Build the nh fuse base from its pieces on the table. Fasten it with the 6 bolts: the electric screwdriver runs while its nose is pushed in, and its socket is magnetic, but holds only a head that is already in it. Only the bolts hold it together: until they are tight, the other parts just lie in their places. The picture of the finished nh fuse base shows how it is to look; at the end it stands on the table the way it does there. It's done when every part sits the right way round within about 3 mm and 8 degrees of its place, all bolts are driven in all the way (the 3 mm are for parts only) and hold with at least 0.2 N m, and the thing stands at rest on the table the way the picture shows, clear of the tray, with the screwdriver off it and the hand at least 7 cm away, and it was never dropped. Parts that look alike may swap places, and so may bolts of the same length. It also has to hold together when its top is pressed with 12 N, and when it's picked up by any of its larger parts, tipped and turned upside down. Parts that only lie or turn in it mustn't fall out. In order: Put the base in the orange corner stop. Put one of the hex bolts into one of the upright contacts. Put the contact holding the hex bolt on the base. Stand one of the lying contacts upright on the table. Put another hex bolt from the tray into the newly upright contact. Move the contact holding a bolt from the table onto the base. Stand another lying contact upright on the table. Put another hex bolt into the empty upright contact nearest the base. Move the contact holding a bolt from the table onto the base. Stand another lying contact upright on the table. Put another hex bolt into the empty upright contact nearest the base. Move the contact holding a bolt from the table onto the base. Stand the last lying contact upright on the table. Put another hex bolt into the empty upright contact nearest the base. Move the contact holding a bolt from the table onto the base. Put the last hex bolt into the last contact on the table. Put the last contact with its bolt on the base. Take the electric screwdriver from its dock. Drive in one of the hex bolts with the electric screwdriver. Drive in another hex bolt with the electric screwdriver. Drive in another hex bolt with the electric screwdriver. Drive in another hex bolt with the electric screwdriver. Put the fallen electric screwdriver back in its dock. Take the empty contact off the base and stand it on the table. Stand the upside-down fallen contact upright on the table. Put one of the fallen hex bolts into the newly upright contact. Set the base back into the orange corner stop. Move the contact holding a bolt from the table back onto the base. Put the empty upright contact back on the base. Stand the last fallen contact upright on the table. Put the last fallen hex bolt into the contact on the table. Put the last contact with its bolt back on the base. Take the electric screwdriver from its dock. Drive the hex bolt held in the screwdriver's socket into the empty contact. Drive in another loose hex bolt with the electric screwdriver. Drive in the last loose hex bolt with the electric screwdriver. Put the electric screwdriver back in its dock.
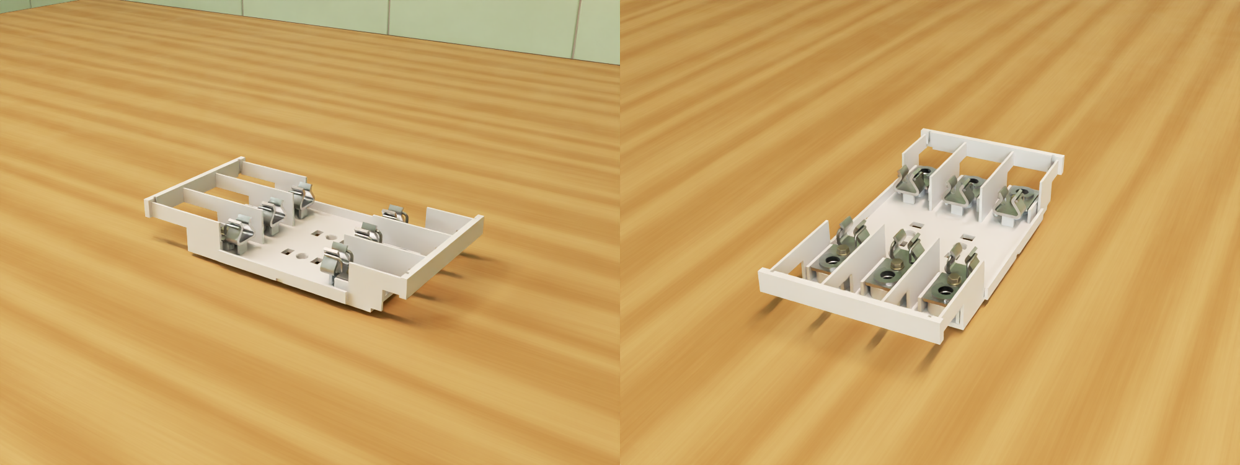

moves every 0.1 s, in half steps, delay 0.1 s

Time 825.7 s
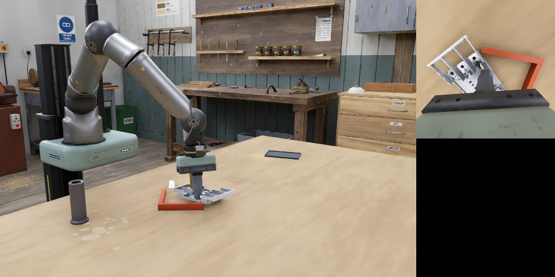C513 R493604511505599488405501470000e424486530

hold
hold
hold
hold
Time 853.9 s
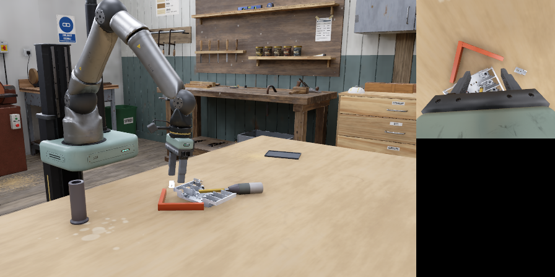C513 R476590520492600496456500590080e425467551

R484476491509498482500
R485476489509500482500
R484478491509500484500
R486478493509500484500
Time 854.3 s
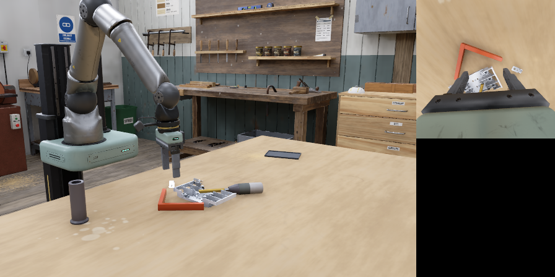C513 R472585518506600503456500590080e413463548

R486480495507500484500
R488486497505500488500
R492490496504500492500
R496494496504500496500
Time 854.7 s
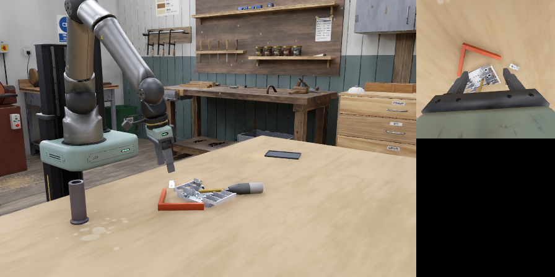C513 R469581516517598508456500590080e404461546

R498498498502500498500
R498500500
hold
hold
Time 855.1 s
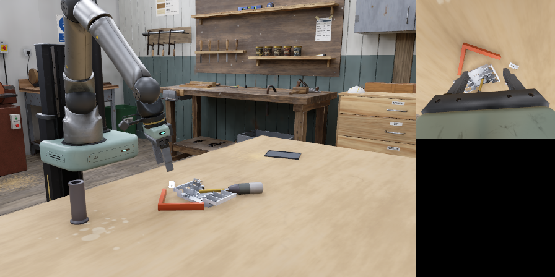C513 R468580516519598510456500590080e402461546

hold
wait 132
B500505500
B500517500
B501532500
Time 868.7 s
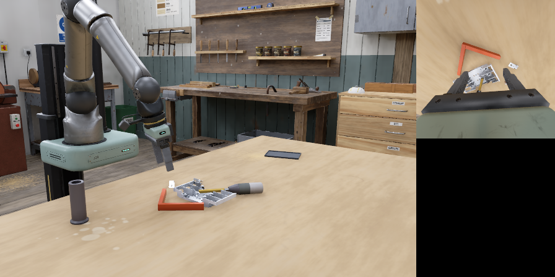C513 R470580518519598510456500590080e404461548

B501545500
B501552500
B501552500
B500545499
